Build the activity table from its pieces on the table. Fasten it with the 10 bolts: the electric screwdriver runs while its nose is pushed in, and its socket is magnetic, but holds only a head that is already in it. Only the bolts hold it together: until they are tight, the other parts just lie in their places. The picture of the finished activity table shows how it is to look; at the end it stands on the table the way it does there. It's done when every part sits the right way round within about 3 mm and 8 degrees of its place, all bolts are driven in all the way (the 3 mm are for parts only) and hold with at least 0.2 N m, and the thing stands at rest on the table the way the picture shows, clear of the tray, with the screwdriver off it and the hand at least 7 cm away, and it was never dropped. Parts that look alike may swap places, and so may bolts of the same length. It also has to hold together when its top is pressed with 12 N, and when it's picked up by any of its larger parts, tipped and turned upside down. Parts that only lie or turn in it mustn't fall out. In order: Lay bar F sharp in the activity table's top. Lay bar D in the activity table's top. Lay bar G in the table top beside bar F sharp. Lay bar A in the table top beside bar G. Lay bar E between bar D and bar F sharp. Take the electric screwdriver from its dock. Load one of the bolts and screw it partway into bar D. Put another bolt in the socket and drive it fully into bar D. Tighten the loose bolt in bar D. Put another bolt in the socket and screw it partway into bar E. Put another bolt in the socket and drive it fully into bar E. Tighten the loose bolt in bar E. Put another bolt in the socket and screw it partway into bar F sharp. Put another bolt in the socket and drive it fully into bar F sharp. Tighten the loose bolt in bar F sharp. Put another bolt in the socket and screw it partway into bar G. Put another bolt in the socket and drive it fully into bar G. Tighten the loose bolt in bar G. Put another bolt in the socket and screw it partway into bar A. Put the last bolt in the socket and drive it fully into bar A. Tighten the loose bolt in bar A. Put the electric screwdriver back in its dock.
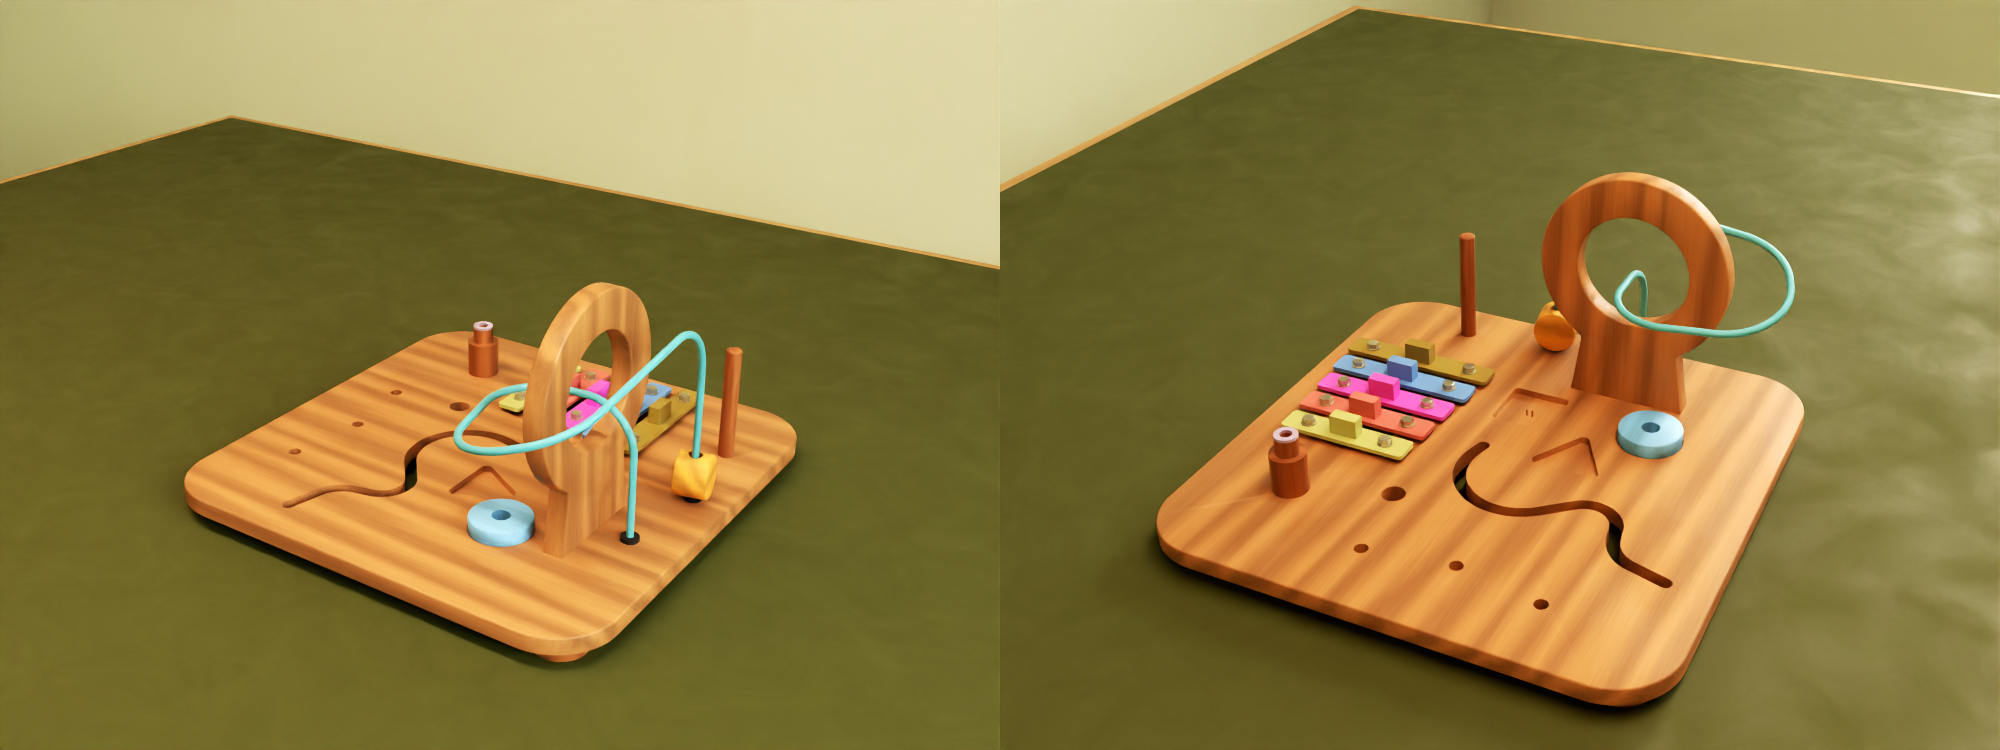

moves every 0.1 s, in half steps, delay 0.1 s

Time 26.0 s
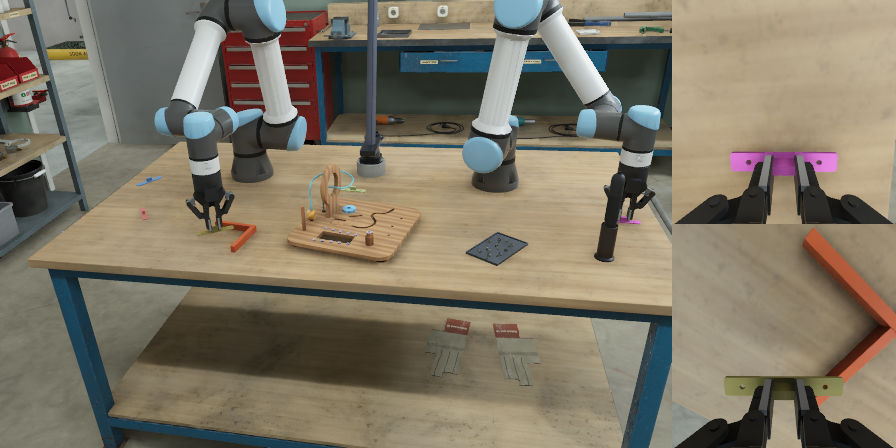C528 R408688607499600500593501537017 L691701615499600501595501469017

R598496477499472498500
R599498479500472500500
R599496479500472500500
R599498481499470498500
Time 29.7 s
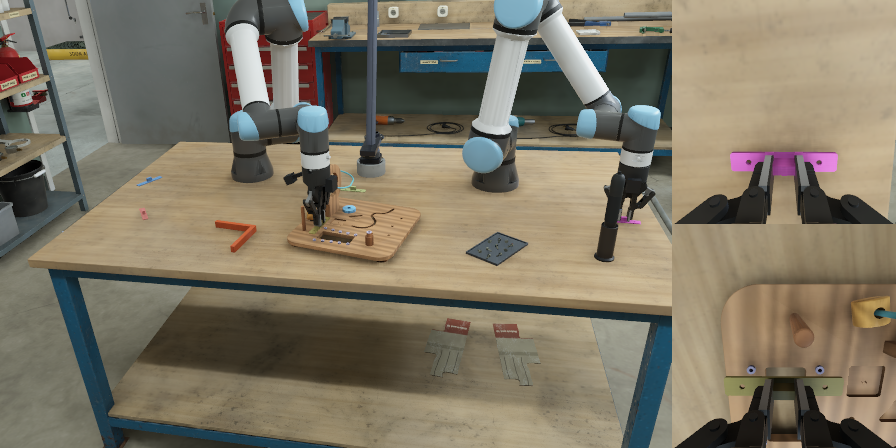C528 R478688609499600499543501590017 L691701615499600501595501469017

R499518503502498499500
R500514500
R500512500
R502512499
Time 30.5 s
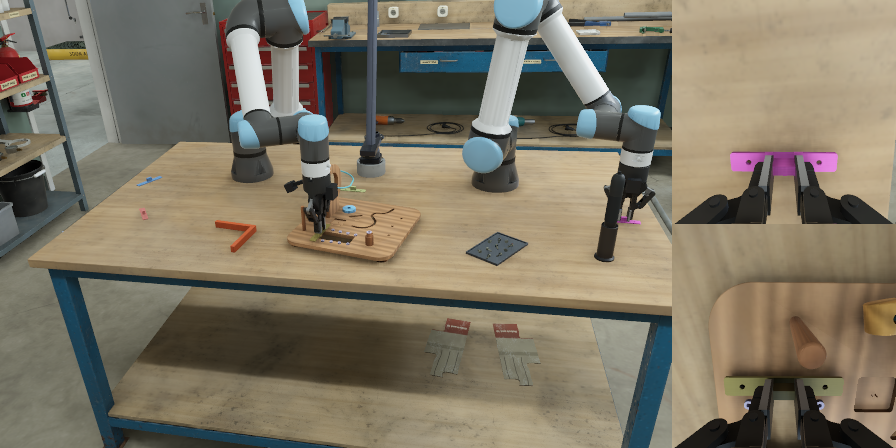C528 R478694609500600500542500591017 L691701615499600501595501469017

hold
R500502500
hold
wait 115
R500502500500500500514 L500498500
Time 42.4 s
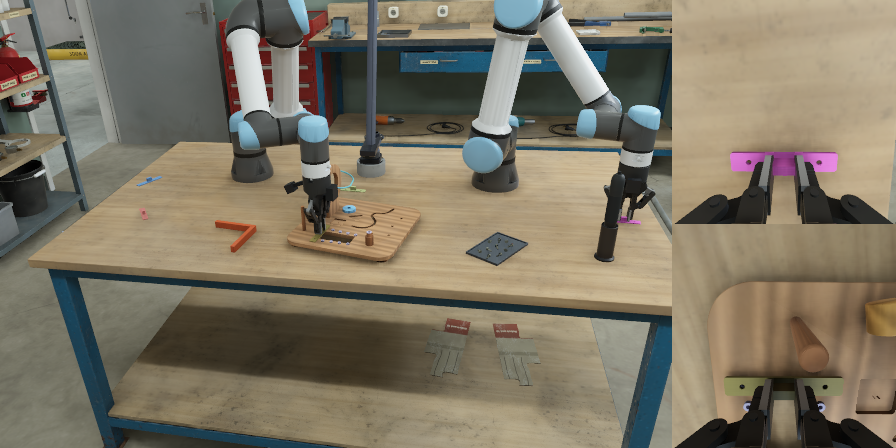C528 R478694609500600500542500591017 L691701615499600501595501469017

R500502500500500500513 L500488500
R500498500 L497474499500502500500
R500488500 L487460500500504500500
R498476501 L472456499500506500500
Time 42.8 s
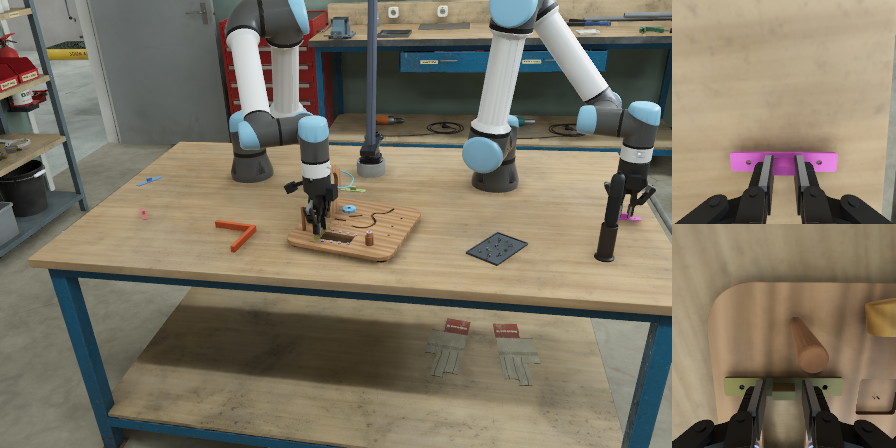C528 R478694609500600500542500591030 L691697615499600501595501468017

R496460501500504500500 L445464496500512500500
R492448501500508500500 L421476494500520500500
R477442502500516500500 L404484492500524500500
R458446507500526500500 L395488491501524502500
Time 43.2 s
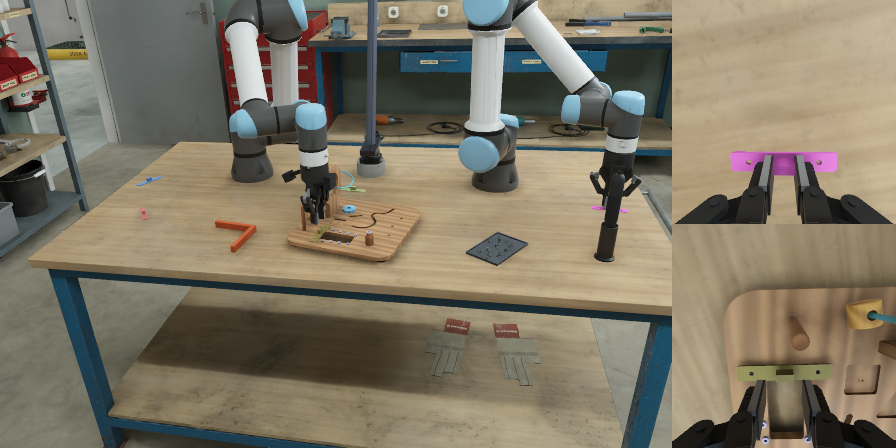C528 R475683609500600500548500588030 L674690614500600500590500456017

R436450512500538500500 L395488491501526502500
R421454518501546502500 L397486492501526502500
R411466526503548501500 L397486491501526502500
R405480532502546499500 L395488491501526502500
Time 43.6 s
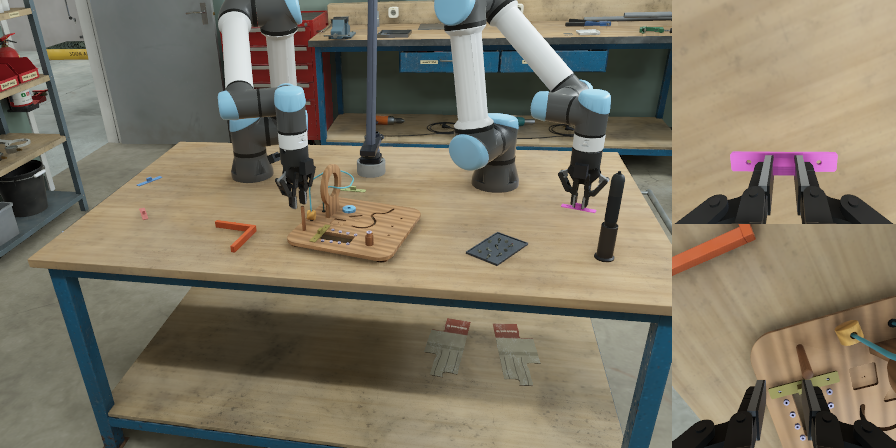C528 R462674613499600500570501571030 L655687613500600501581500441017

R404494535500544500500 L393490492501526502500
R405502537501544502500 L393490492499526503500
R407510538501542502500 L394488494499526503500
R407514538501540502500 L395488493499524503500
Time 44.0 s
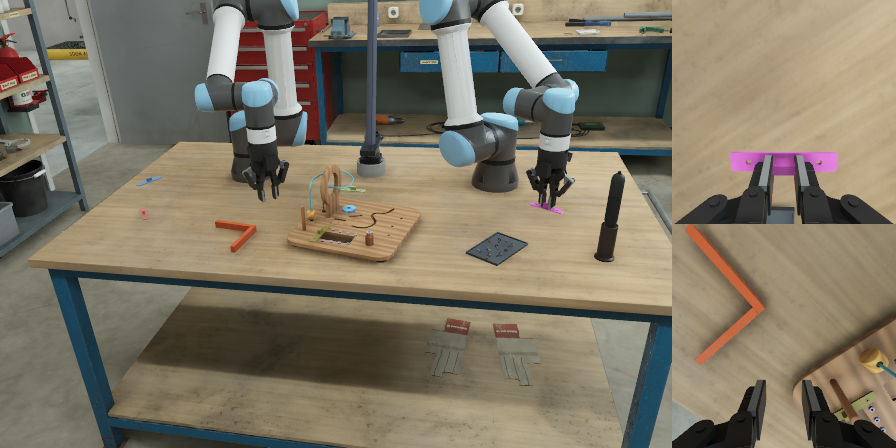C528 R441673620500600500590500544030 L632685612501600501568500427017

R407518538501540502500 L395490493501524502500
R407518538501540502500 L395490493501526502500
R408516540501540502500 L395490493499526503500
R406516540501540502500 L394490494499526503500
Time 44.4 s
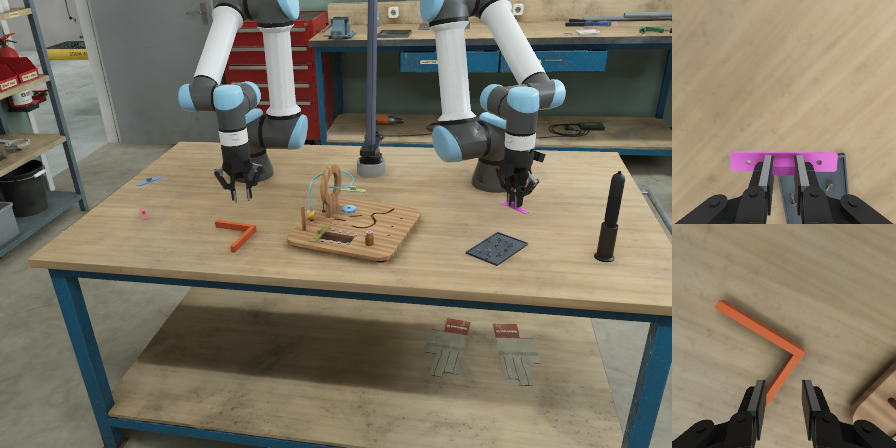C528 R421677629500600500599500515030 L609683610502600501552500415017

R406516540501540502500 L394492496501524504500
R406516540501540502500 L394490494501524502500
R408514540501540502500 L395492493499526503500
R408514540501540502500 L395492491499526503500
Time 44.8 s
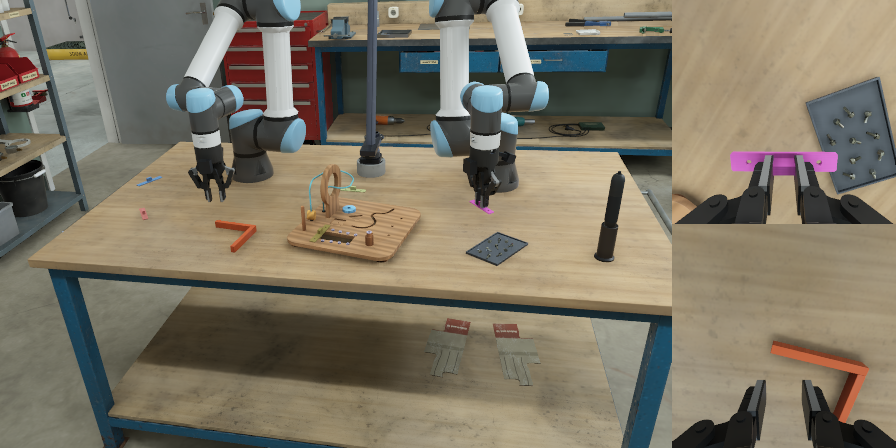C528 R398681639500600500598500481030 L583681610502600501533500406017

R406516540501542502500 L393492492501524504500
R407516542503542501500 L393492492501524504500
R408514540501542502500 L393494492499526503500
R408514540501542502500 L394494494499526503500
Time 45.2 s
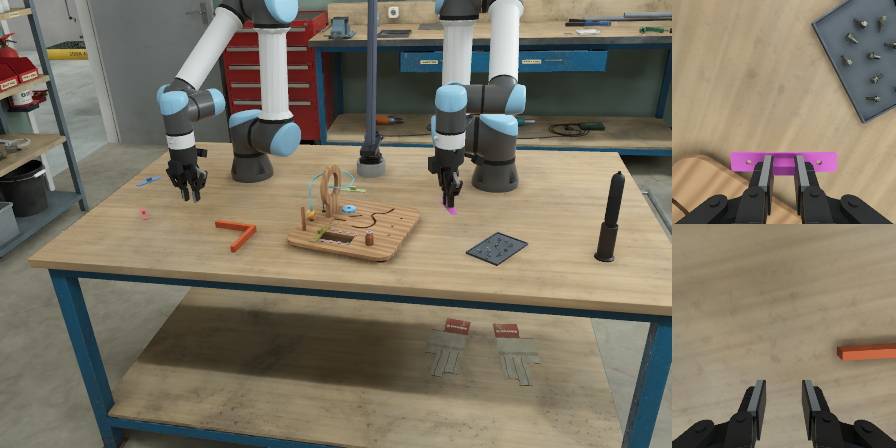C528 R378684648500600500587500451030 L560679608502600501515500401017

R407514542501542502500 L394494494501524502500
R407510542501544502500 L394494494501524502500
R409510542501544502500 L394496494501526502500
R409510542503544501500 L391500493499526503500
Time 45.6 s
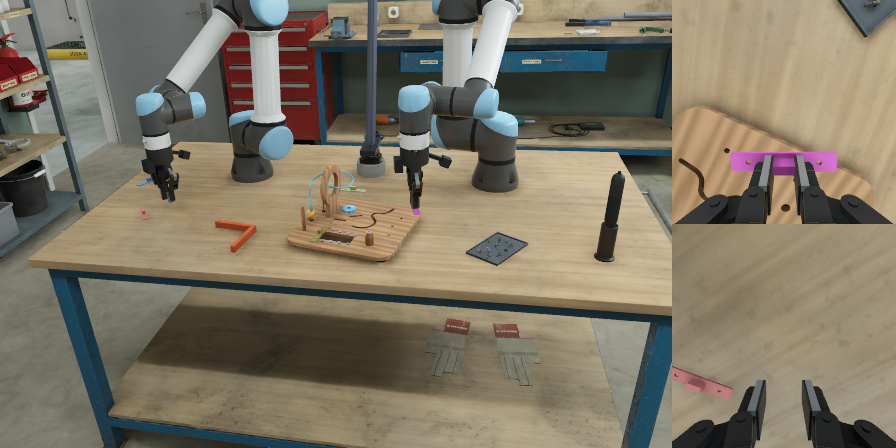C528 R361686656500600499570500428030 L540678608502600501498501400017

R414510539503542501500 L390506491499524504500
R426508535501536502500 L393510492501524504500
R438506529501528502500 L395516491501526502500
R452504521501522502500 L399520490499524503500
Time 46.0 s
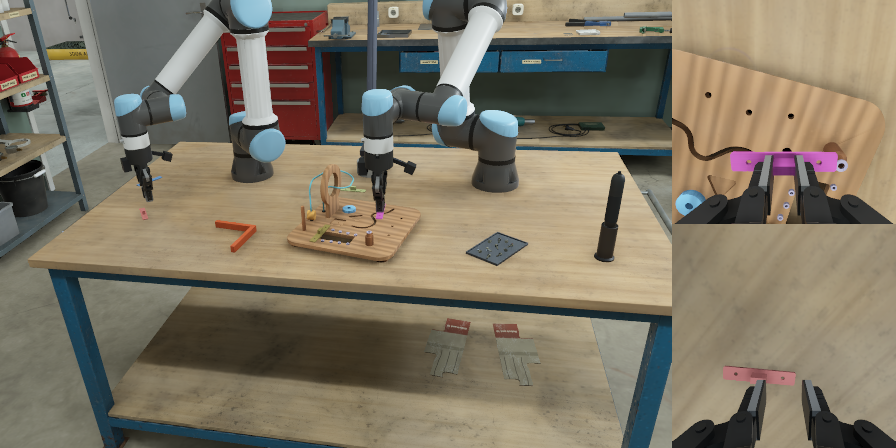C528 R343688665500600500546500411030 L517679606502600501479501402017

R469502513501516502500 L402526489499522503500
R482502509501510502500 L409528490501522502500
R491500503 L425528493501518502500
L440526494499514503500
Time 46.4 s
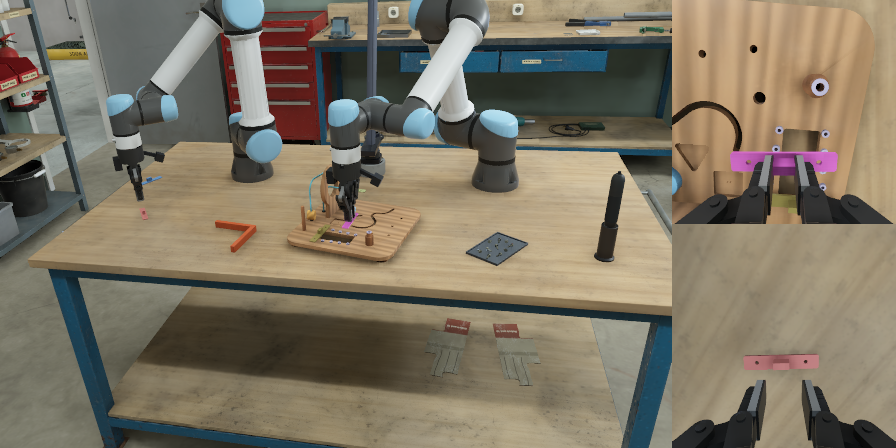C528 R337688668500600500536501407030 L497684605502600501463502407017

R500500500500500500500 L460520495499508503500
R500500500 L475512496500504500500
L489506498
hold
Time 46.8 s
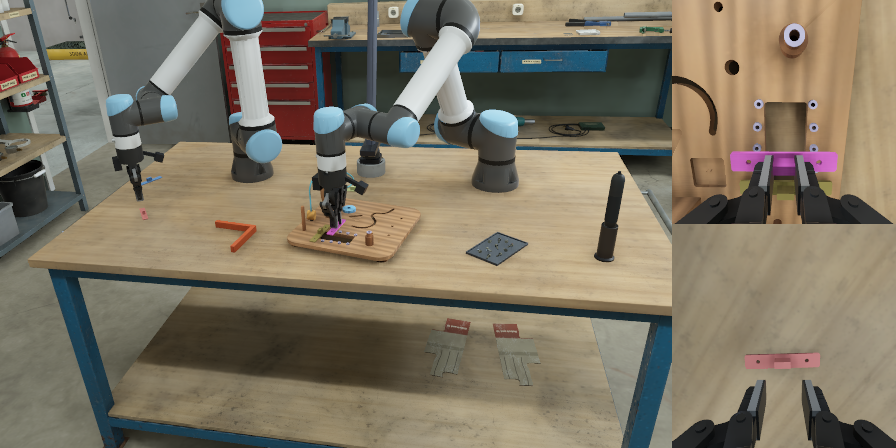C528 R337688668499600500536501407030 L489688604502600501458501409017

L501500497499500503500
L501500497
hold
hold
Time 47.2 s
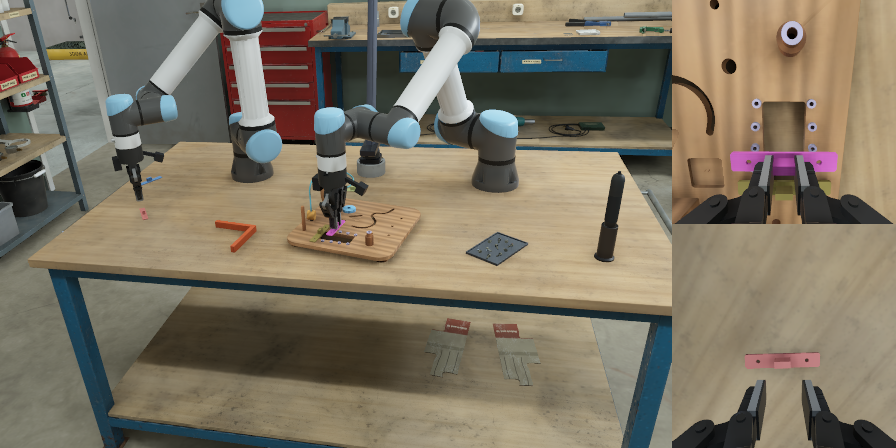C528 R337688668500600500536501407030 L489688604501600500458500409017

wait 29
R500502500 L500502500
R500512500 L498508501501502497500
R501522502500498500500 L496516501
R501534502500496500500 L496518501
R501538502500496500500 L498516501
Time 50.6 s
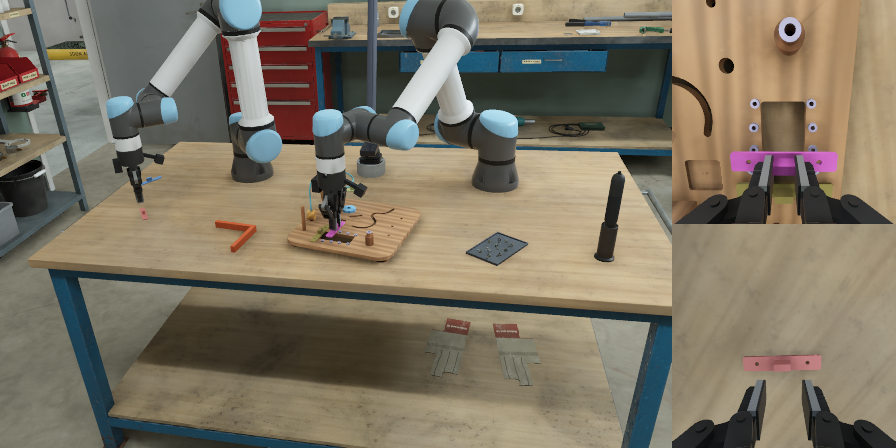C528 R337691668500600500537501407030 L488690604502600501457501410017

R501532504 L500514500
R501522502 L500512500
R500518500 L500508500
R500516500 L500506500
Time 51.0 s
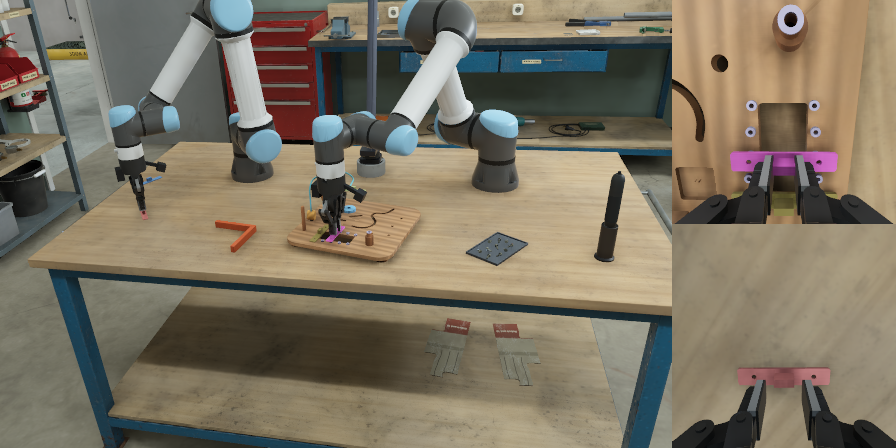C528 R337698668500600501538501408030 L488693604502600501457501410017

R500514500 L500506500
R501512502
R500508500
L500500500
